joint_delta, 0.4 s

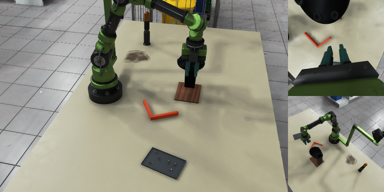R joints -5 17 -17 90 -20 88 48, 417 -59 225, 0 0 -100, 100 7 0, 24. Camera 465 -1109 898, -19 77 -61, 97 23 -1

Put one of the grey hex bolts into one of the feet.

R589535474515540441402504
